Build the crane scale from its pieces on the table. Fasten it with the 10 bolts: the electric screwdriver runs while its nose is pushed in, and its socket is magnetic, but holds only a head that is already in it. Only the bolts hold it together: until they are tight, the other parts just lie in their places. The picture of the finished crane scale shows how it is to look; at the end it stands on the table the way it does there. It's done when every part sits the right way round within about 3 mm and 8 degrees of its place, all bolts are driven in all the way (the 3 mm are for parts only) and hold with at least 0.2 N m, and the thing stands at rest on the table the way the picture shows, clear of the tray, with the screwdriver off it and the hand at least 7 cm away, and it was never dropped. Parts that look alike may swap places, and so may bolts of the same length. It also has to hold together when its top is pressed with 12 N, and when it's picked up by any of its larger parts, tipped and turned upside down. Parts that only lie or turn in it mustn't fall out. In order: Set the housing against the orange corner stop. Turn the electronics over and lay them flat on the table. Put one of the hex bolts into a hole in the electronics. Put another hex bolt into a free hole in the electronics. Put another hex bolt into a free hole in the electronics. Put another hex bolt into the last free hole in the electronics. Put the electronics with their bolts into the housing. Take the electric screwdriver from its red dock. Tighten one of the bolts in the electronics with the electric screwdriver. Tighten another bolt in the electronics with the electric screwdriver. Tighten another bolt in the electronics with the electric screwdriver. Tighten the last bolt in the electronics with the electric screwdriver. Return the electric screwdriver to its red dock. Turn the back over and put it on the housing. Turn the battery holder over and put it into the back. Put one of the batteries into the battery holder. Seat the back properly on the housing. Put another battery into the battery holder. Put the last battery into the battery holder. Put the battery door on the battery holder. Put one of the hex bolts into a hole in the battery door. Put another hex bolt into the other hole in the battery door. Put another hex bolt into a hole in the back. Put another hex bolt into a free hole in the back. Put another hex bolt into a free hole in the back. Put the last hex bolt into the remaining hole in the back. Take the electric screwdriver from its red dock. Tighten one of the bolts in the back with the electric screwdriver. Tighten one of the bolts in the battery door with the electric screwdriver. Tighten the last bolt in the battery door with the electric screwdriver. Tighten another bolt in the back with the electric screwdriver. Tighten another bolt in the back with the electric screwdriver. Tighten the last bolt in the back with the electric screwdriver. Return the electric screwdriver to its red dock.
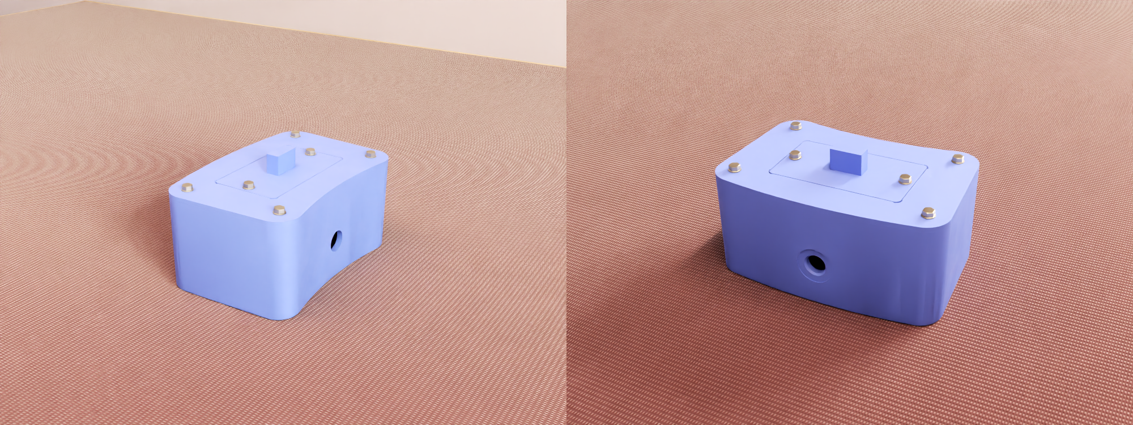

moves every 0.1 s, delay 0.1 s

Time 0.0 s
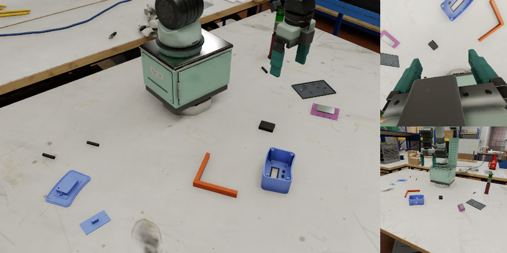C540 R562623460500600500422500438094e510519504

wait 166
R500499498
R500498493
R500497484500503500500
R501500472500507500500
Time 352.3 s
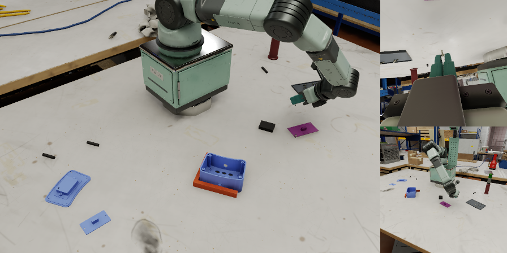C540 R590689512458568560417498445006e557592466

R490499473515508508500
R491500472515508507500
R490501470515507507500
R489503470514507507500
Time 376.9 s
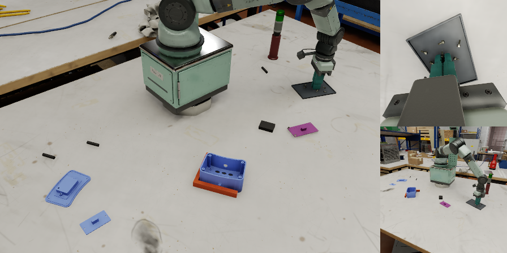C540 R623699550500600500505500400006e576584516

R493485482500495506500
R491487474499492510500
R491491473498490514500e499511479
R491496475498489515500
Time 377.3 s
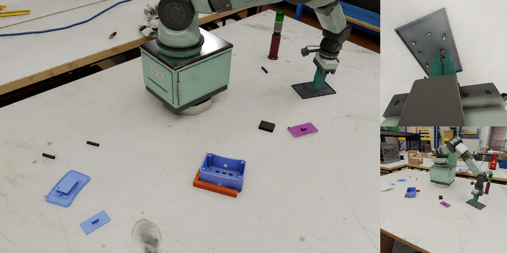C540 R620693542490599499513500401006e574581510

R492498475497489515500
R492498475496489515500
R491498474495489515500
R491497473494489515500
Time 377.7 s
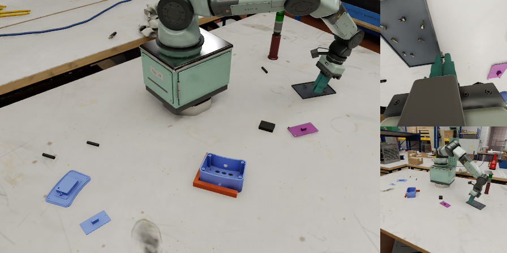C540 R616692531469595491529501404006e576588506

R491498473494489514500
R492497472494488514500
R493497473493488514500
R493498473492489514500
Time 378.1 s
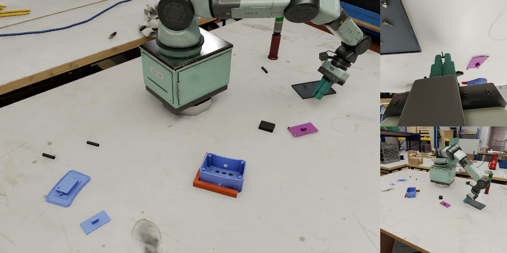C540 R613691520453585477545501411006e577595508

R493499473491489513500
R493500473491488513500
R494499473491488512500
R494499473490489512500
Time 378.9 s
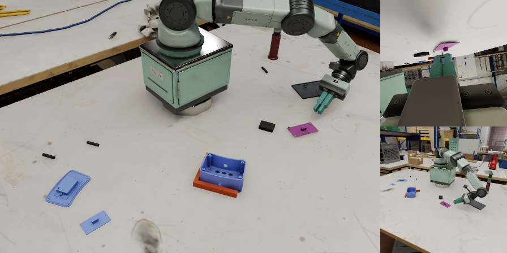C540 R608690497441553439572500431006e579609517

R496500473488489510500
R496502473490490508500
R496506476492493505500
R497509483495496503500
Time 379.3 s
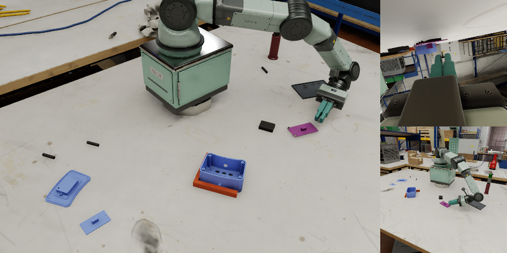C540 R606690485445535424582501442006e579614519

R499509492
R500508497
hold
hold
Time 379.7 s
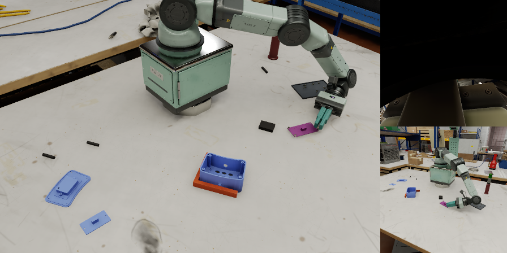C540 R605694482446532422583501444006e578619519

hold
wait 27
R500502500
R500503501
R499503501
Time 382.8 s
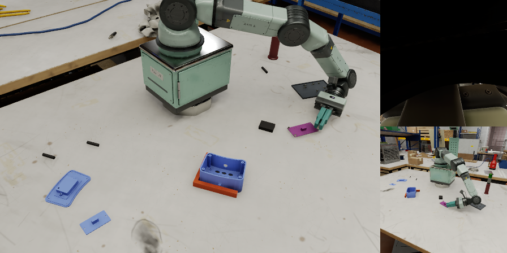C540 R605694482447532422583500444006e578619519

R499502500
R501502500
hold
R500500501
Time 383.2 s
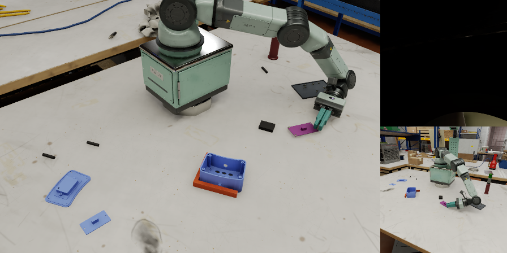C540 R605695482447532422583500444006e578621519

R499499501
hold
R499500499
hold
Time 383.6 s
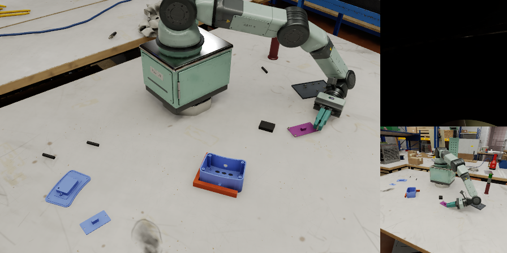C540 R605695482447532422583500444006e578620519

R500500498
R501500499
R502500501
R501500502
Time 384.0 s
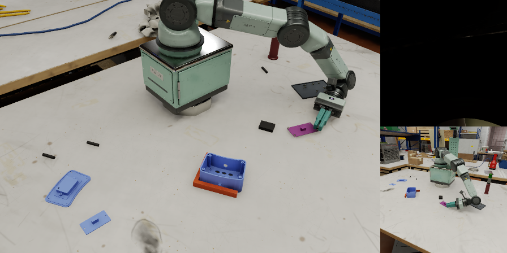C540 R605695482447532422583500444006e578620519

Re500499496
R499500500
R499500499
R500500499
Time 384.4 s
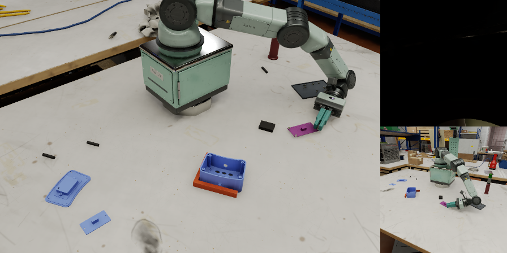C540 R605695482447532422583501444006e578621519

hold
R501501500
hold
hold
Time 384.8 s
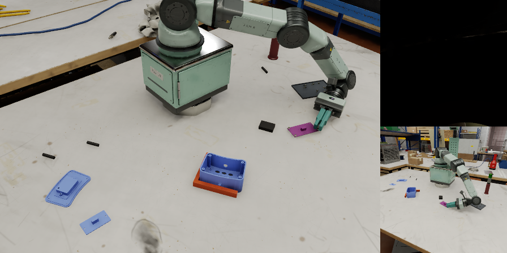C540 R605695482447532422583501444006e578621519

hold
hold
hold
hold
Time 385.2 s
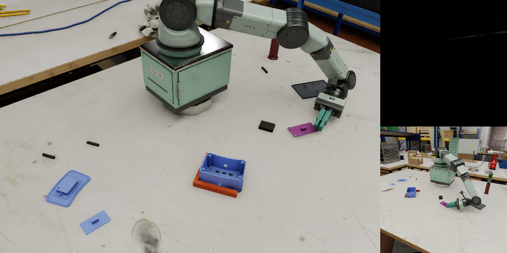C540 R605696482447532422583500444006e578621519

hold
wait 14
R499500500
R499500500500500500505
hold
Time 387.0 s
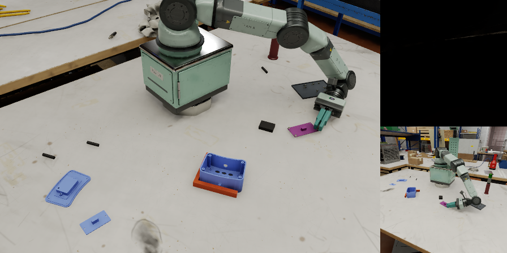C540 R605696482447532422583501444006e578621519

hold
hold
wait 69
R500499500
R500495501
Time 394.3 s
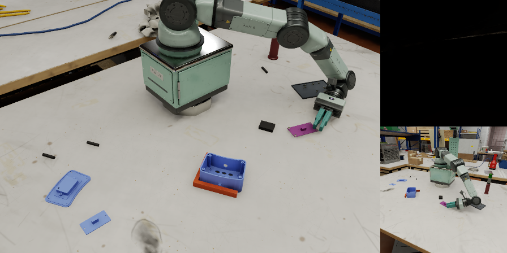C540 R605696482447532422583500444011e578621519

R501489503
R504484513503499498500
R507483525507498495500
R510488532511497493500
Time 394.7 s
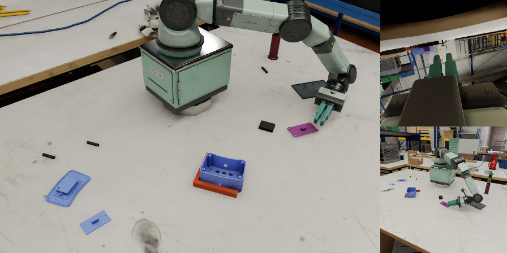C540 R606690486448535422583500445011e578616519

R511494535514496491500e501468499
R512498536516496490500
R512499536516496491500
R513500538517496491500
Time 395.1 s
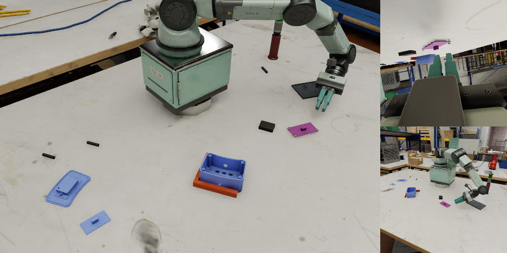C540 R611688501459557429586500450011e579602519

R512503536517496491500
R512503536517496491500
R511502537517496492500
R511502538517496492500
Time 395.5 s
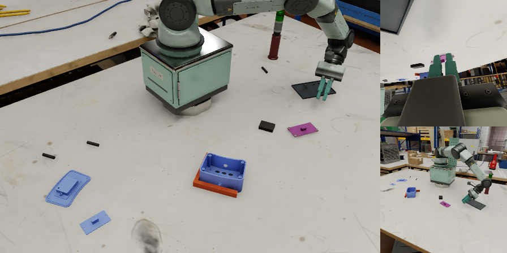C540 R616689517471577443589500455011e578593519

R511504538517496492500e498491492
R512503539518496492500
R512502539518496492500
R513503539517496493500
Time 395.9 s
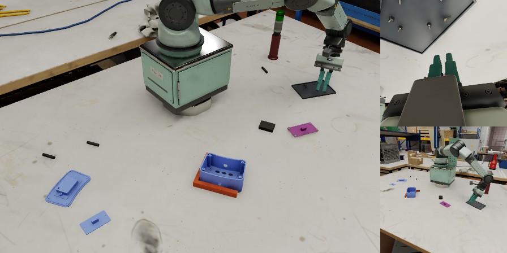C540 R621690533484591463592500461011e577588516

R514504539518496493500
R513505539518496493500
R511504539517496494500
R509506538514497495500e502511496
